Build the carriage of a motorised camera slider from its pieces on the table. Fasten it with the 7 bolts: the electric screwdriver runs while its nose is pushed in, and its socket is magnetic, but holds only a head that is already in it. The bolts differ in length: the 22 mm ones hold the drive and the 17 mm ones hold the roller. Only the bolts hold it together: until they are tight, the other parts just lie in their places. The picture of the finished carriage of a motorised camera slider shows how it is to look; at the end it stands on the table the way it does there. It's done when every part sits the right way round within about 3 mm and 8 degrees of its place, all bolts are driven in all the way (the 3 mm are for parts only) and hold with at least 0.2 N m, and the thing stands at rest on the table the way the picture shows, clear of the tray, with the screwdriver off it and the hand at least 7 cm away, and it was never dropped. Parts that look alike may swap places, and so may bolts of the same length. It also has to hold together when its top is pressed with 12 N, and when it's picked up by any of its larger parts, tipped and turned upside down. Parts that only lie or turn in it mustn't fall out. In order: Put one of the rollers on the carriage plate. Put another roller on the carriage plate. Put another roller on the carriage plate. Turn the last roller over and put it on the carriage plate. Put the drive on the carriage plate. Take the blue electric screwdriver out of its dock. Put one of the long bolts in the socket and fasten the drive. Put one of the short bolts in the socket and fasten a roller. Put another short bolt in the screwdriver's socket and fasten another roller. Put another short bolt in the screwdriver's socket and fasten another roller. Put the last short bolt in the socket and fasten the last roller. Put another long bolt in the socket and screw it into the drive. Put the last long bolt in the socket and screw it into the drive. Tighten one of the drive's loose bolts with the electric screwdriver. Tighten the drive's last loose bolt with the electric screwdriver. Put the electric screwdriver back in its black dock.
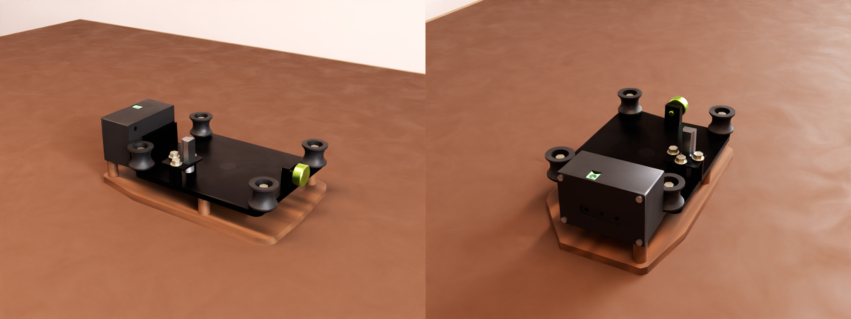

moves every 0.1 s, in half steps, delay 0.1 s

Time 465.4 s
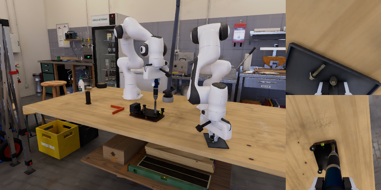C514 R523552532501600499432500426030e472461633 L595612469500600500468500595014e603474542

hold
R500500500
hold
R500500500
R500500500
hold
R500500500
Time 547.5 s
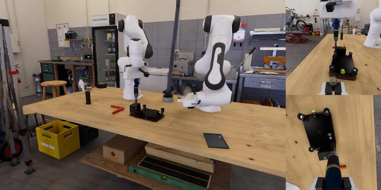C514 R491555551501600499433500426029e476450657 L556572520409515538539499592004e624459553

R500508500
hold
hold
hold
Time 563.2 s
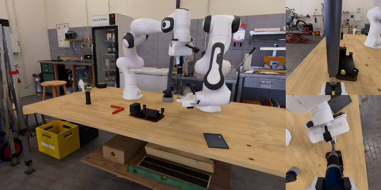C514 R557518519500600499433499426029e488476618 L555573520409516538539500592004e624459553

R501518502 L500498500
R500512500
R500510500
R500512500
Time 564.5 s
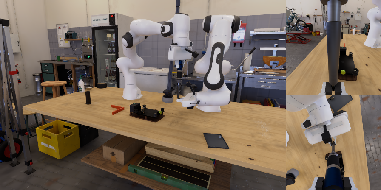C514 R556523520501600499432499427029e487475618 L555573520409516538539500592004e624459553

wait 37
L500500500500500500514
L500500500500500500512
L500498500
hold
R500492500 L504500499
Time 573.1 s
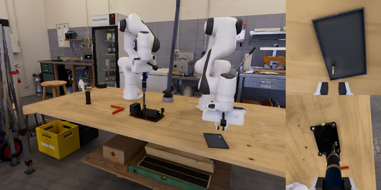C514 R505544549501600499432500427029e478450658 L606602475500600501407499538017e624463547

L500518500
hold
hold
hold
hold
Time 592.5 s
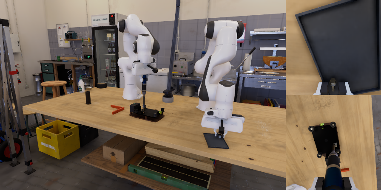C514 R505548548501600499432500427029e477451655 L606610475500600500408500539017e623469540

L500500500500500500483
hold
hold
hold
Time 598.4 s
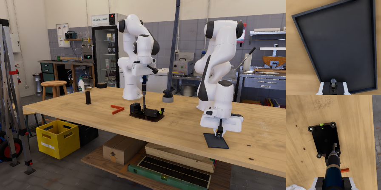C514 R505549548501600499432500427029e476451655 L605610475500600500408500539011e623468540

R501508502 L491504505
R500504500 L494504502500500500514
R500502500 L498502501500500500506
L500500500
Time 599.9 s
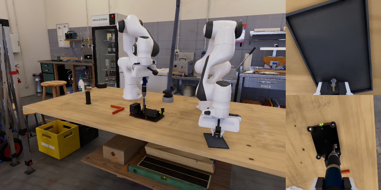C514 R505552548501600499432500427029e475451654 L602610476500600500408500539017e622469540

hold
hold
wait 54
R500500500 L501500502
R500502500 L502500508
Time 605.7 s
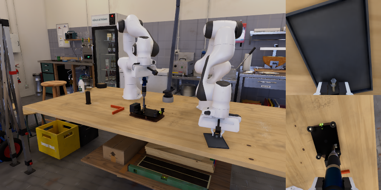C514 R504552548501600499432500427029e475451654 L602610476500600500408500539017e622469540

R502504499 L506500511
R501508502 L505502509
R501510502 L502506506
L501506504
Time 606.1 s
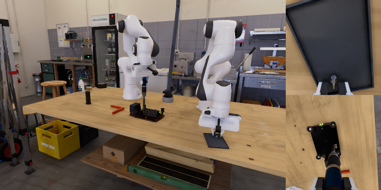C514 R505552548501600499432500427029e475451653 L603610478500600500408500539017e622468541

L501506502
hold
hold
L500500500
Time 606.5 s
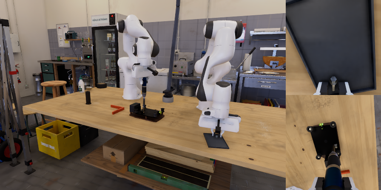C514 R505552548501600499432500427029e475451653 L603612478500600500408500539017e622469540

hold
R500508500
hold
hold
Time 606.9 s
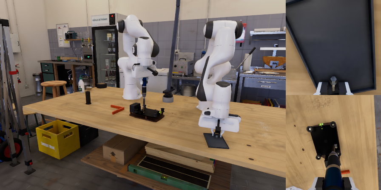C514 R505553548501600499432500427029e475451653 L603612478500600500408500539017e622469540

hold
hold
hold
hold
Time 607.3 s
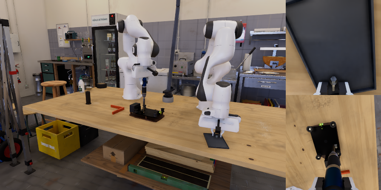C514 R505553548501600499432500427029e475451653 L603612478500600500408500539017e622469540

hold
hold
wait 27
L500500500500500500483
hold
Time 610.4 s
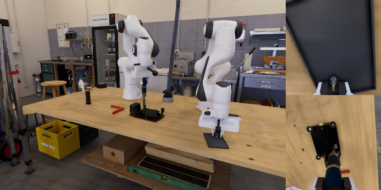C514 R505553548501600499432500427029e475451653 L603612478500600500408500539017e622469540

hold
hold
hold
R500502500500498500500 L500486500
R500498500500496500500 L501466502
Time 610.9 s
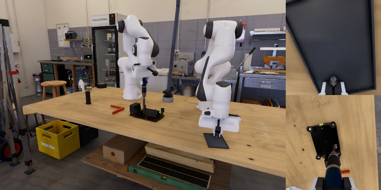C514 R505553548501600499432500427029e475451653 L603612478500600500408500539004e622469540

R500496500 L497446503501488502500
R500496500 L492438509504474507500
L485450513508456512500
R500494500 L482470516513442515500
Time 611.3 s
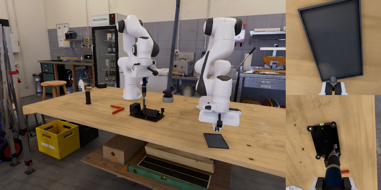C514 R504553548501600499433500425029e475451653 L603602479498600501405497530004e624463547

R500492500 L481486521516434516500
L481486519517434515500e498492515
R500492500 L479486519519434513500
R500492500 L477486520521434512500
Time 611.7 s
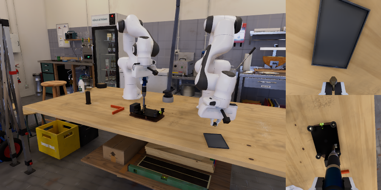C514 R504552548501600499433500425029e475451653 L599598482486599506401487490004e625460551

L481486519524436511500
L483486518526438511500
L481486519528438510500
L479486519530438509500
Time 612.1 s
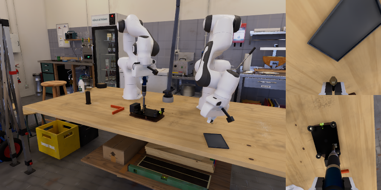C514 R504551548501600499433500425029e476451654 L595595486473596512419484443004e625458554

L479486519532438509500
L481486519534440508500
L481484519536442508500
L481484521538444507500
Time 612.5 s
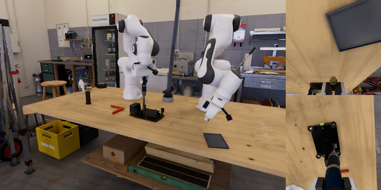C514 R504551548501600499433500425029e476451654 L590591490459590517460500408004e625457556

L481484521540444506500
L483486518542444506500
L483486518545446503500
L481486519547448502500
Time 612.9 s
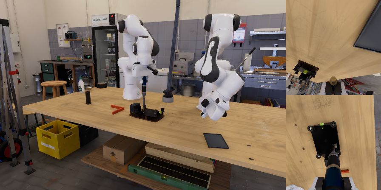C514 R504551548501600499433500425029e476451654 L586588494447582522501527404004e626456558

L481486521549450501500
L481486521549452501500
L483486518551454501500
L481484519552454500500
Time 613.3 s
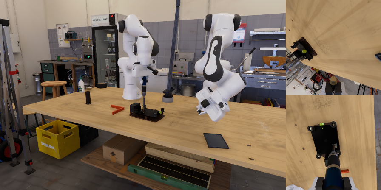C514 R504551548501600499433500425029e476451654 L582585498436572527534558426004e626456558

L481484519554456500500
L481484521554458500500
L481486521556460499500
L481484521558462498500
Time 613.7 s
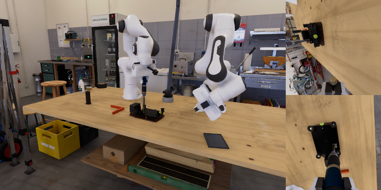C514 R504551548501600499433500425029e476451654 L578582502427561531552579468004e627456558

L481482519560466496500
L481482519561468495500
L481484519561468495500
L481484519564470497500
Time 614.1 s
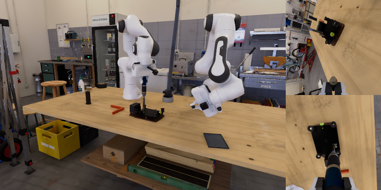C514 R504551548501600499433500425029e476451654 L574579507420549534557580520004e627456558

L481484519564474497500
L481486519565476494500
L483484518565478494500
L483484520567480494500
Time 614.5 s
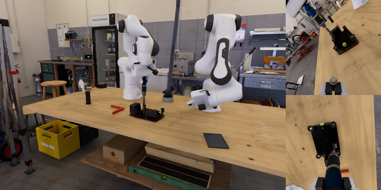C514 R504551548501600499433500425029e476451654 L570576511414535536550557564004e627457556

L483486520567482494500
L481486519565484494500
L467490521553490496500
L451498526535494499500
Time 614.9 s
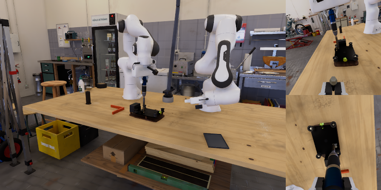C514 R504551548501600499433500425029e476451654 L566573515410521538541516590004e627458554

L450504526518498498500
L462504520
L478500511
hold
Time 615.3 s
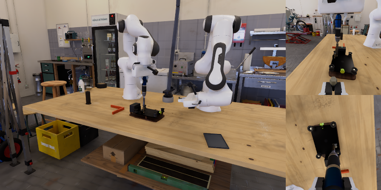C514 R504551548501600499433500425029e476451654 L557573520409515539539499592004e624459553

L498500501
hold
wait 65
R500496500
R500482500
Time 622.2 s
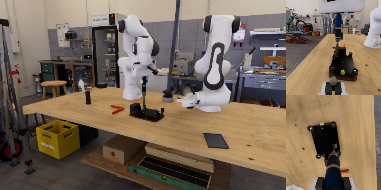C514 R504551548501600499433500425029e476451654 L555573520409515538539500592004e624459553

R502462499
R506438498
R511424494
R534428481
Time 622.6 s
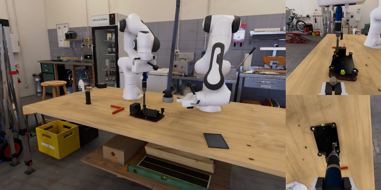C514 R505542548501600499433500425029e477450657 L555573520409515538539500592004e624459553

R559440467
R579452458
R584458455 L500500500
R586464454
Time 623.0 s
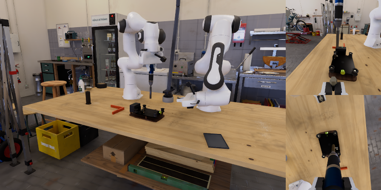C514 R518530541500600499433500426029e477451653 L555573520409516539539500592004e624459553

R583464451
R585464450e496540422 L500500500501500502500
R586464452500502500500
R587464451
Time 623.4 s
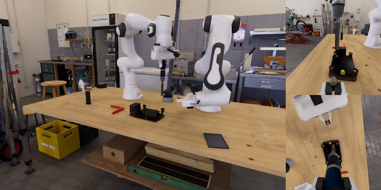C514 R536523531500600499433500426029e475458638 L555573520409515538539500592004e624459553

R587464451
R578470454
R566476463497500499500
R541492477
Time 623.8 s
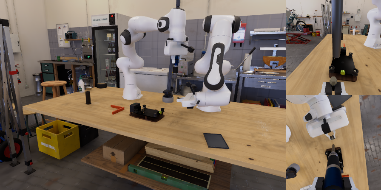C514 R553516522500600500432500426029e483471622 L555573520409515538539500592004e624459553

R521508487
R506512494
hold
hold
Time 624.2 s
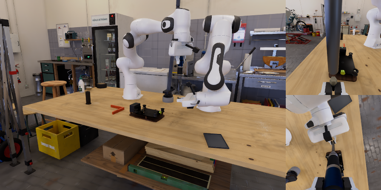C514 R557517519501600499432500426029e488476618 L556573520409515538539500592004e624459553

hold
hold
hold
hold
hold
hold
R500498500
hold
hold
hold
R500498500
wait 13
R498504501
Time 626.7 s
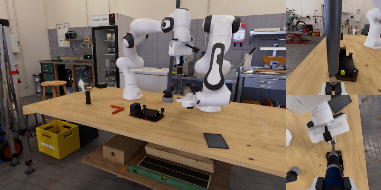C514 R557517519501600499432500426029e488476618 L555573520409515538539500592004e624459553

R497516503
R497524503
R499524503
R498518501
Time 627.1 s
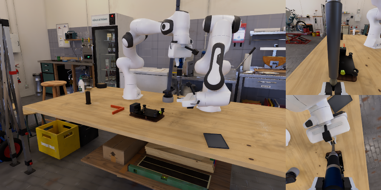C514 R556521520501600499432500426029e487475618 L555573520409515538539500592004e624459553

R498514501
R497512499 L500498500
R500510500
R500508500
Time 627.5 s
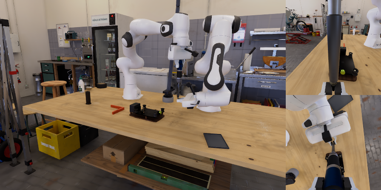C514 R556523520501600499432500426029e486475619 L556573520409515538539500592004e624459553

hold
R500510500
R500510500
hold
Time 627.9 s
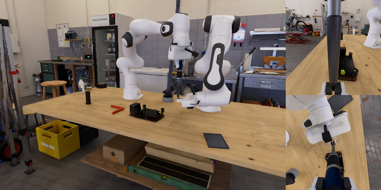C514 R556523520501600498432499426029e486475619 L555573520409515539539500592004e624459553

hold
hold
R500506500
hold
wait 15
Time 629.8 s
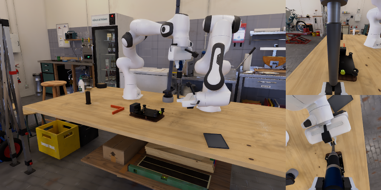C514 R556524520501600498432499426029e486475618 L555573520409515538539500592003e624459553

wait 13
L500498500500500500515
L500498500500500500513
hold
hold
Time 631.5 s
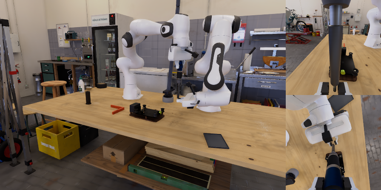C514 R556524520501600499432500426029e486475618 L555573520409515538539500592018e624459553

R500496500 L502500499
R498482501 L513500494
R492470502 L527498487
R466480513 L550494478
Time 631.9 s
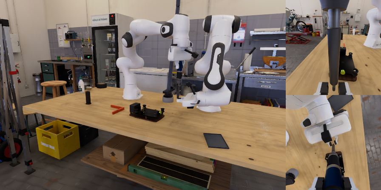C514 R556523520501600499432500426029e486475618 L556572520409515539539500592016e624459553

R434502525 L564490471
R414520533 L566488471
R411524538 L559490475
R410522539 L545492482
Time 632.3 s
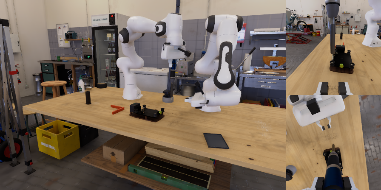C514 R547522523501600498432499426029e479466626 L567571515409515538539500592016e628459553

R410520539 L531494486
R411520538 L515496493500500500500
R411522538
R409520537
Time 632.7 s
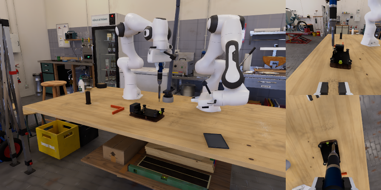C514 R528527531501600498432500426029e474457640 L575569512409515538539500592016e631459553

R410518535
R417520535
R425530534
R451540524
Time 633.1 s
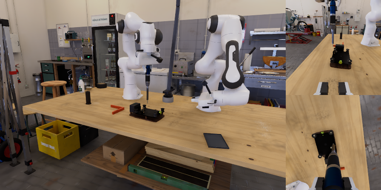C514 R508533539501600498433500426029e475452652 L575569512409515538539500592016e631459553

R476546512
R495542504
R500532500
R500518500
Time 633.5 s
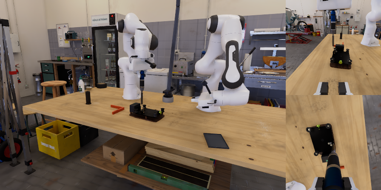C514 R501542543501600499432500427029e475451654 L575569512409515538539500592016e631458553

hold
hold
hold
hold
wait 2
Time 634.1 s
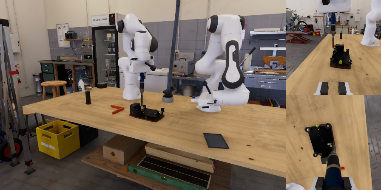C514 R501544543501600499432500426029e474452653 L575569512409515538539500592016e631458553

hold
hold
hold
hold
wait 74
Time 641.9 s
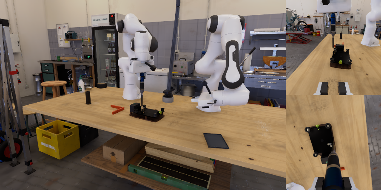C514 R501544543501600499432500426029e474452653 L575569512409515538539500592016e631458553

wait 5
R500500500
R501506502
R501512502
R501512502
R501510502
R501506502
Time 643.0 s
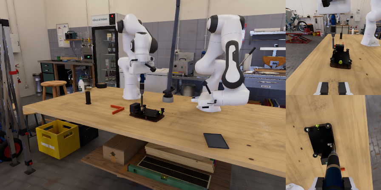C514 R501546543501600499432500426029e474452652 L575569512409515538539500592016e631458553

R501506502
hold
R500502500
R500502500
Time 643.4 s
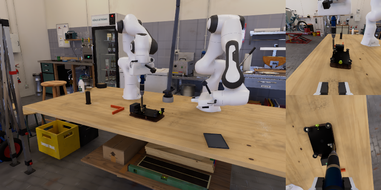C514 R501548543501600499432500426029e474452651 L575569512409515538539500592016e631458553

hold
hold
hold
hold
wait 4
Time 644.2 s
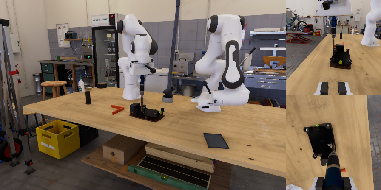C514 R501548543501600499432500426029e473452651 L575569512409515538539500592016e631458553

hold
hold
hold
hold
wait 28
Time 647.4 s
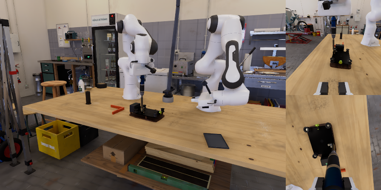C514 R501548543501600499432500426029e473452651 L575569512409515538539500592016e631458553

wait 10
R500500500
R500504500
R500508500
R502508499
